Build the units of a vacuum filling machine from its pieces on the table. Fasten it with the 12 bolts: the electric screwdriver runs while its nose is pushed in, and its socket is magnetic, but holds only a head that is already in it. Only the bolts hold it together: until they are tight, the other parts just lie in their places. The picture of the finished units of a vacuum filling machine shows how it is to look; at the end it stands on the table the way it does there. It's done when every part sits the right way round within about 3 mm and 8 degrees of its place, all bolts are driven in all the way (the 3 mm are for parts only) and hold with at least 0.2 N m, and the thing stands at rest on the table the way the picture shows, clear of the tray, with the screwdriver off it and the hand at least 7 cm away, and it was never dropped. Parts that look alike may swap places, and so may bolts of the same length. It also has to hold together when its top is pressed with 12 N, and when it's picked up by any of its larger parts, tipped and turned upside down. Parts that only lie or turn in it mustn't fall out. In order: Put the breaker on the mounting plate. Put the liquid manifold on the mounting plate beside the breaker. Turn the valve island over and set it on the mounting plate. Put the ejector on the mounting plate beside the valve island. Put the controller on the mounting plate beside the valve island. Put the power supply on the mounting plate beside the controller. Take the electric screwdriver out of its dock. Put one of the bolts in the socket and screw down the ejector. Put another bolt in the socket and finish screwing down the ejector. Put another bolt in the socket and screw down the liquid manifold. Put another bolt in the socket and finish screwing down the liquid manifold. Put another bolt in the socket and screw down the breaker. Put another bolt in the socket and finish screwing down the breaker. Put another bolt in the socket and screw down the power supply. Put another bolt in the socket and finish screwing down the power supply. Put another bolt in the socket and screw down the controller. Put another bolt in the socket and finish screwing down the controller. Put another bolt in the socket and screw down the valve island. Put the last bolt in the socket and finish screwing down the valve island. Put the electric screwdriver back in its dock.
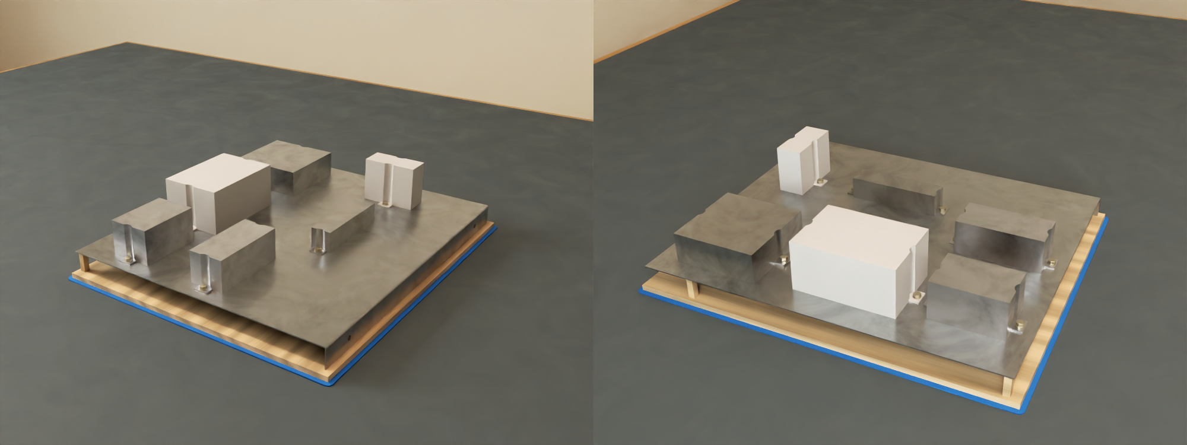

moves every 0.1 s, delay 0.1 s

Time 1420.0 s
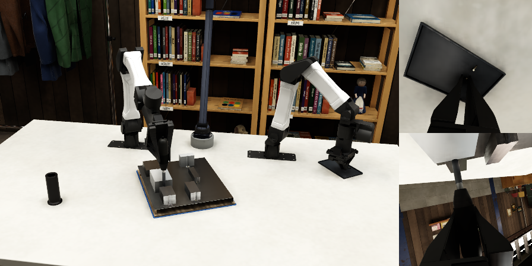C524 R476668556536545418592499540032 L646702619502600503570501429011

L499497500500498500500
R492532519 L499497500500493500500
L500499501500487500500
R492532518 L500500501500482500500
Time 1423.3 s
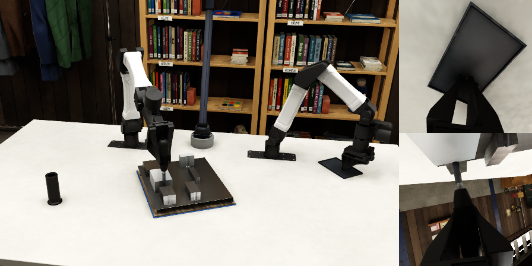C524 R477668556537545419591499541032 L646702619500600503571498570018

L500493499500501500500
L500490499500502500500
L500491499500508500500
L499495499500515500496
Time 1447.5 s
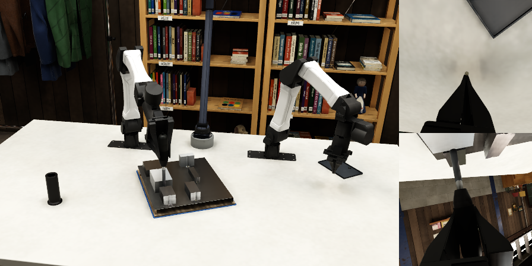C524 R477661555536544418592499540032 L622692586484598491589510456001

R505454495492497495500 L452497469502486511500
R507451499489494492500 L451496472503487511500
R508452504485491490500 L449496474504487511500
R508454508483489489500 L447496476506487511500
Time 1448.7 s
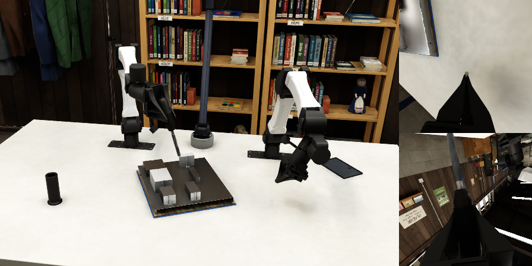C524 R481634572573501432568498573032 L564686561451587497587549507001

R504497527487488497500 L442490499514491507500
R505499517489492498500 L443490502515492507500
R505498508492495499500 L441490504516492506500
R503495501 L441489506516492506500
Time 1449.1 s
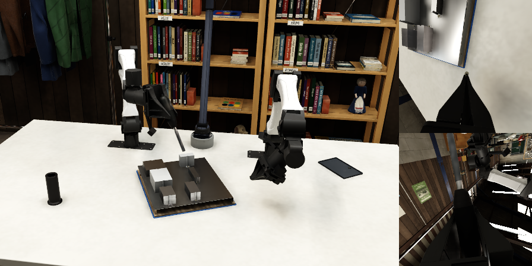C524 R483637581582493443557504582032 L542682560443582506580554526001

R502492499 L443488508517492505500
L445488511518493504500
L446489513518493503500
L447489515518493502500
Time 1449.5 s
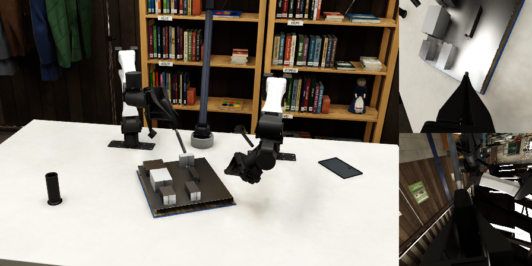C524 R483638581583493444556504583032 L521678563436575517573551545001

L448489517519494501500
L450490517519495500500
L458492516516496500500
L469495513512497500500
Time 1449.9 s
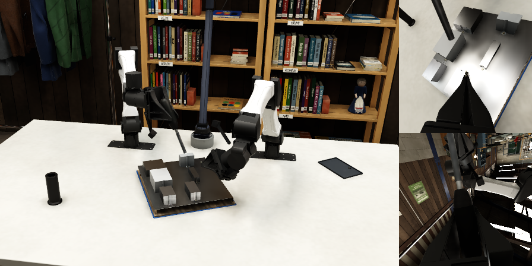C524 R483638581583493444556504583032 L502674569434569529568540561001

L480497509508498500500
L488498505505499500500
L493496503
L496495502
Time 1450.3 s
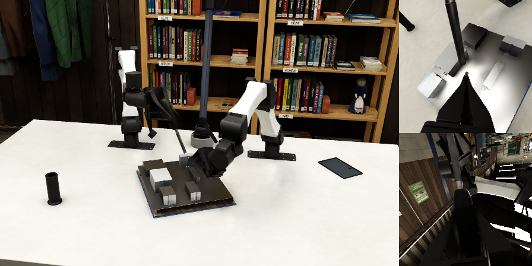C524 R483638581583493444556504583032 L495673572433566535567534566001

L498496502
L498496502
hold
hold
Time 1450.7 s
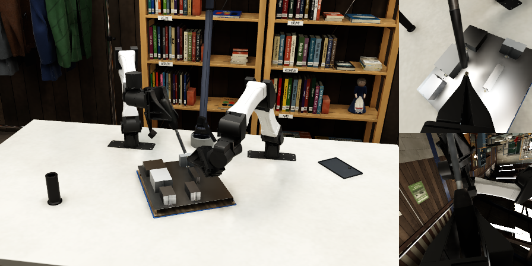C524 R483638581583493444556504583032 L494671573433566535567534566001

hold
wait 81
L499498501501499499500
L499497502501499498500
L499496502502498497500
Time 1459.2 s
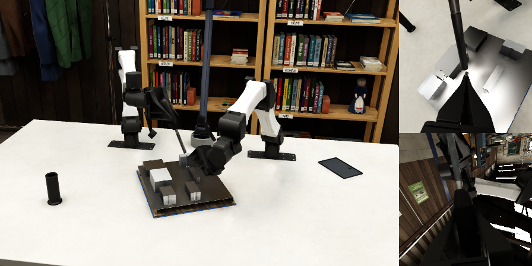C524 R483638581583493444556504583032 L494671573433566535567532567001

L499496502502498496500
L499496501
L499497501
L499497501
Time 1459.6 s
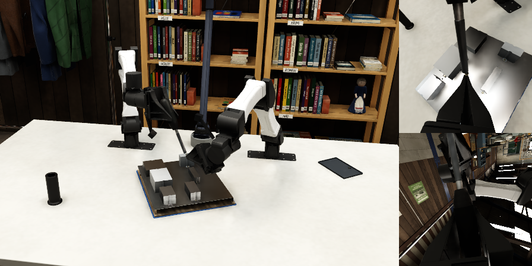C524 R483638581583493444556504583032 L493670573435567535567529568001

R500489498 L499497501
L499497501
R500491499495501499500 L499497501501499500500
R500491499496501499500 L498497501502499501500
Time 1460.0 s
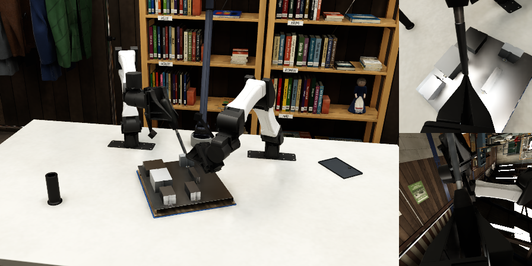C524 R484638581583493444556504583032 L493669573435568534567529569001

R500492499 L497496501
R500493499497500500500 L497495500502500502500
R499493499 L497495500
R499494499 L497495501
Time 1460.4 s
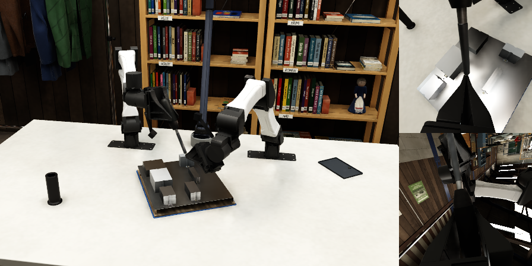C524 R483638581583493444556504582032 L493669573435567535566529569001

L497495500502500502500
L497495500505498500500
R500496500498500499500 L498495501509495497500
L499495501512492495500
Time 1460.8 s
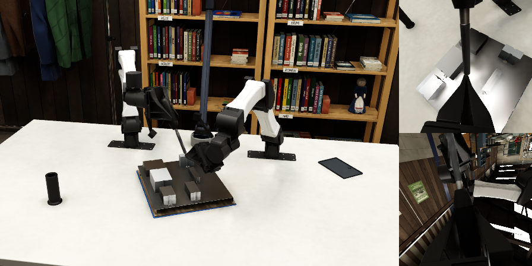C524 R483638581582493444557505582032 L493669573436568536565523572001

R501497500499500500500 L499495502513491494500
L499495503513492495500
L500495503511493496500
R499498500501503498500 L499494504507494500500
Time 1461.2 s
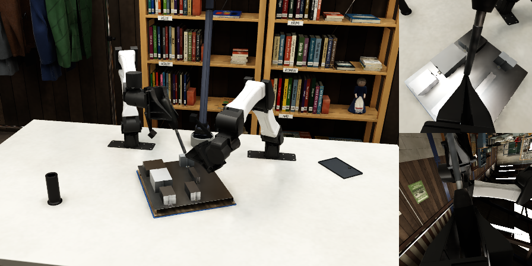C524 R483638581582493444556505582032 L493668573438568539559507581001

R499498499503507497500 L498493503503494503500
R499498499504510496500 L497493502500493505500
R499498498504511496500 L497493502499493506500
R499499498504512495500 L497494502499493506500
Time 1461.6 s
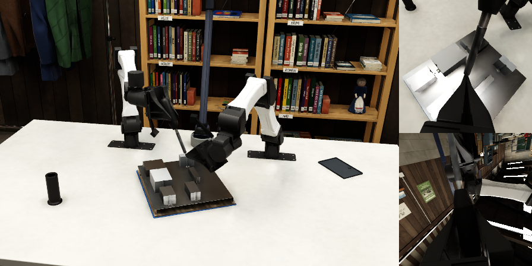C524 R483638581576493435565498576032 L493668574434567534552508585001

R498499499504512495500 L498494502499494506500
R498498499504511495500 L498493502499494506500
R499498499504511496500 L496493503499494506500
R499498498504511496500 L497494503498494505500
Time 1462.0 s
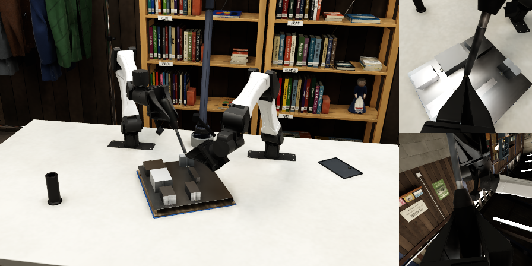C524 R483638580565494425575490566032 L493668574429566526544513589001

R499498498504512495500 L497494502498494505500
R499497498504512495500 L497493502498494506500
R499497499504511495500 L497493502498494506500
R500497499504511495500 L497493502498495506500
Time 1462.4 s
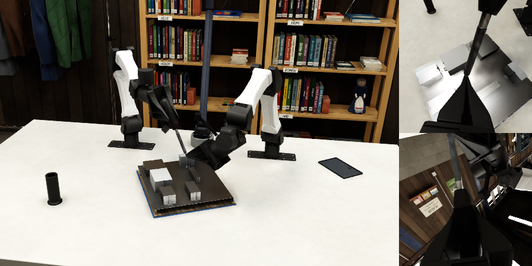C524 R482639580553496415583482553032 L493669574426565516536518592001

R500497499504511495500 L497493502498495506500
R500497499504511495500 L497493502497495506500
R500497499504511495500 L497493502497494506500
R500492499501509495500 L499496500498495504500
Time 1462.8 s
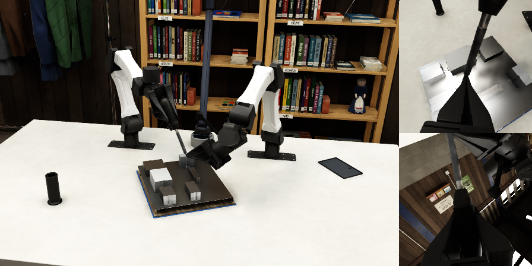C524 R482639580540499408589475539032 L493669574423563507527523594000

R499485499497505494500 L502502498499497500500
R500483499 L503505498499499498500
R501483499495500496500 L503506498
hold
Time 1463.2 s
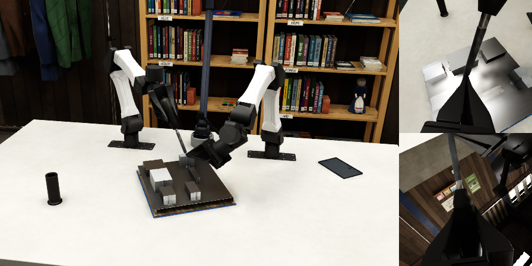C524 R482638580536500407590473535032 L493669573422562505525524594001

R500483498
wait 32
L502504499500499499515
L501502499500499499509
L499500500500500500500
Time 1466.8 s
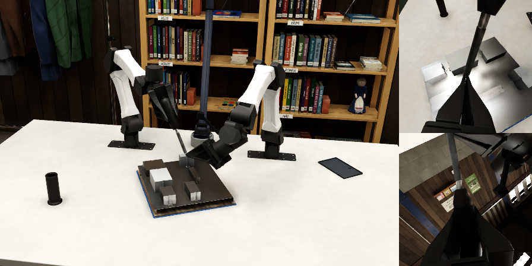C524 R482639579536500407590473534032 L494669573422562505525524594014

R502483498 L499499500
R501483499
R500482499 L501501499
R499481497495500498500 L502501499
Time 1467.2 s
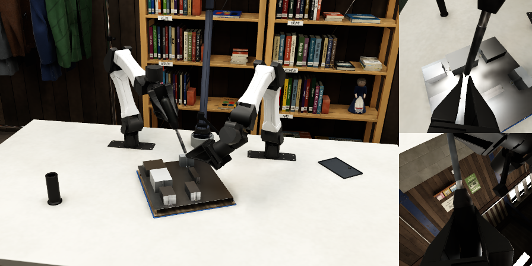C524 R482638580536500407590473535032 L493669573422562505525524594010

R499485487498500503500 L505502499
R500490477502499508500 L509501498
R500496469504498512500 L514497497500501500500
R499499465506497513500 L515494497
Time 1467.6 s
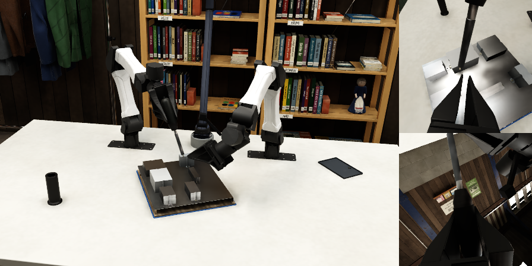C524 R481639573537510407592482534032 L496669572422562505525524594010

R498503462507497513500 L513493498
R496506461507497512500 L508495499
R494510462508496512500 L504497500
R493513465508495511500 L502498500
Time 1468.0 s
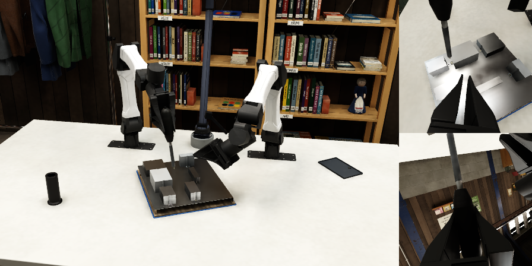C524 R479646560536532412593495537032 L500668572422562505526524594010

R494515472505496507500
R496517479501498504500
R499516486498499501500
R502513491
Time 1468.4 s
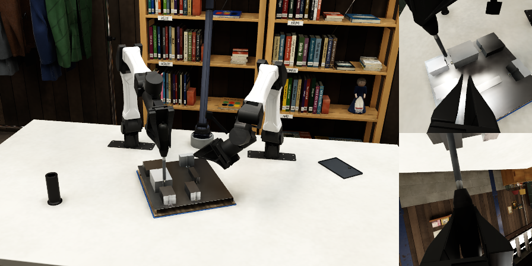C524 R477656554536543417592500539032 L500668572422562505526524594010

R504508493
R503504493
R503498493
R504494493
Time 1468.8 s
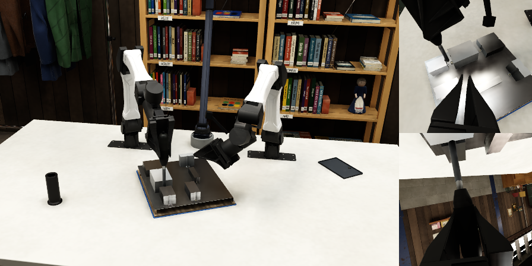C524 R477662553536544418592499540032 L500668572422562505526524594010

R504491493
hold
hold
hold
hold
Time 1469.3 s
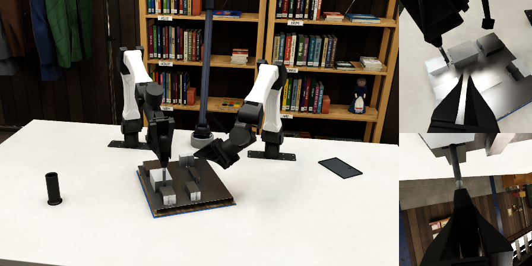C524 R477663553536544417592499540032 L500668572422562505526524594010

hold
hold
hold
hold
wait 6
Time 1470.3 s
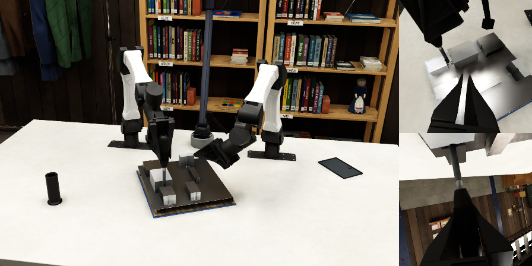C524 R477663553536544417592499540032 L500668572422562505526524594010

hold
hold
hold
hold
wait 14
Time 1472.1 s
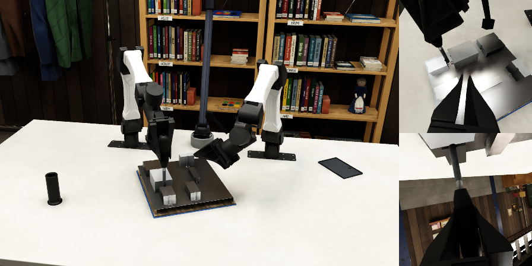C524 R477663553536544417592499540032 L500668572422562505526524594010

hold
hold
hold
hold
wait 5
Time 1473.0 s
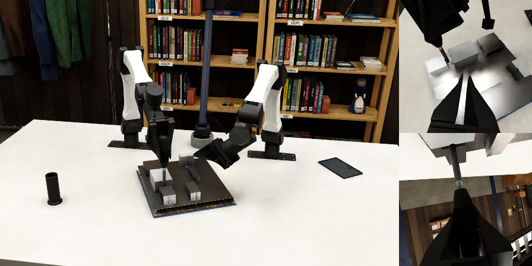C524 R477663553536544417592499540032 L500668572422562505526524594010

hold
hold
hold
hold
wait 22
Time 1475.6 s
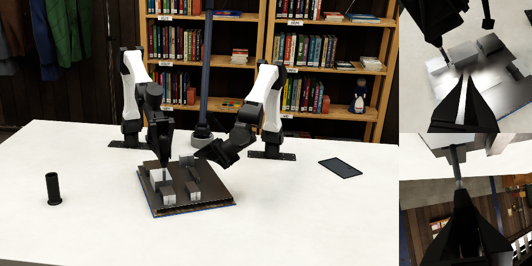C524 R477663553536544417592499540032 L500667572422562505526524594010

hold
hold
hold
hold
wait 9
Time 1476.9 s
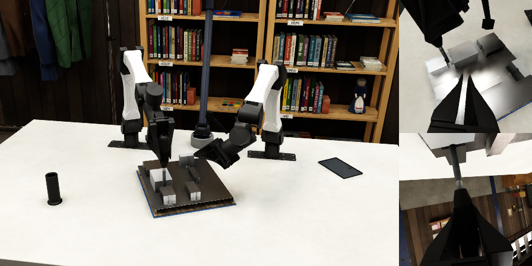C524 R477663553536544417592499540032 L500667572422562505526524594010

hold
hold
hold
hold
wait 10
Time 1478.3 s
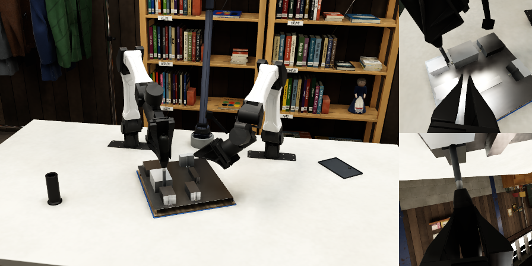C524 R477663553536544417592499540032 L500667572422562505526524594010

hold
hold
hold
hold
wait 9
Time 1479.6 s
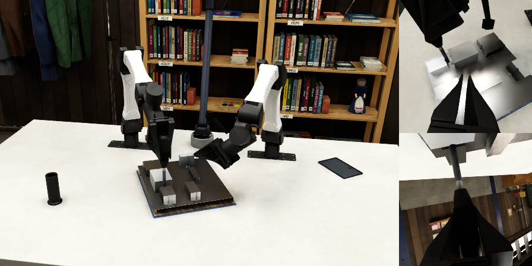C524 R477663553536544417592499540032 L500667572422562505526524594010

hold
hold
hold
hold
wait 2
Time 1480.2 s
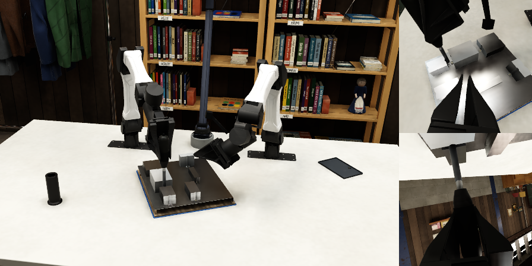C524 R477663553536544417592499540032 L500667572422562505526524594010

hold
hold
hold
hold
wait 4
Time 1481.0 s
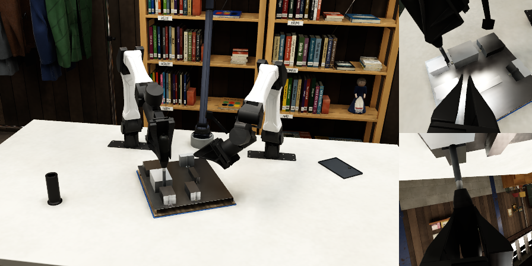C524 R477663553536544417592499540032 L500667572422562505526524594010

hold
hold
hold
hold
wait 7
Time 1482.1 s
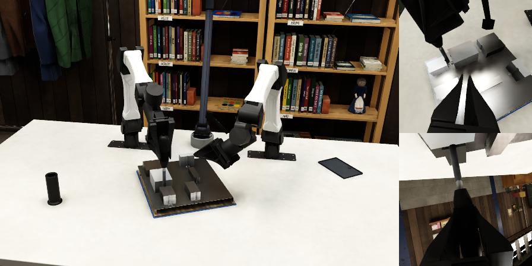C524 R477663553536544418592499540032 L500667572422562505526524594010

hold
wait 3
R504488493 L502500499499500500500
R506489491495499498500 L508502495497500499500
R506489490 L517506489494500497504
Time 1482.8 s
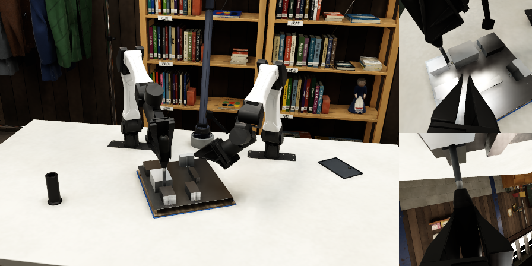C524 R478663553536544418592499540032 L501668571422563504526525593010

R504489490 L529510482490499495500
R503488490495500498500 L539513478486499493500
R504487491 L546515477484500491500
R504487491 L549516479485501490500
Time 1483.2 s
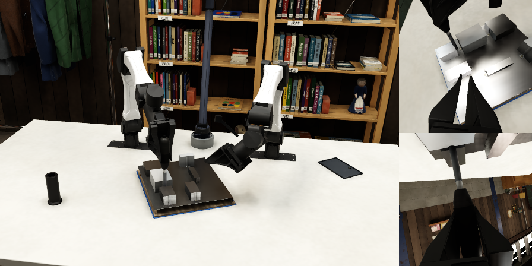C524 R478664552536545418592499540032 L514672564428569493528538588014

R503487492 L551516481486501489500
R504487492 L552516484486501489500
R504488492 L554516487487502488500
R503488492 L556515490489503488500
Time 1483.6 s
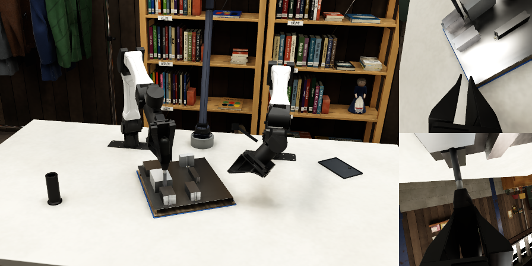C524 R478665552536545418592499540032 L534678557438576481535549580014

R503489492 L557514493490503488500
R503490493494500498500 L558513495491504487504
R503491496495500498500 L557513498492504487500
R502494498496500499500 L557513501493504487500
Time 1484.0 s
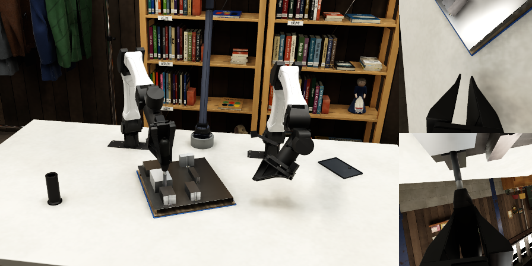C524 R478666552536545418592499540032 L555683555450583474547551572018

R500499501498500499500 L557514504494505487500
R499503503500500500500 L557514507495505487500
R500503503 L556512509496506487500
L556511511497506487500
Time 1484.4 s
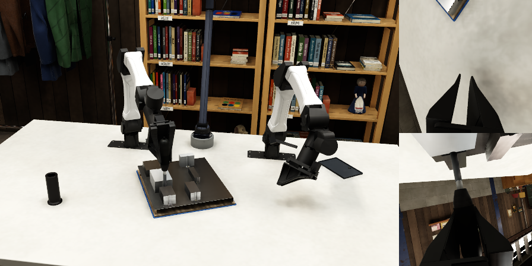C524 R478666553536544418592499540032 L576688558463588470560547565018

L555510514498506487500
L554510517499506488500
L553509520500507488500
L553508522501507489500
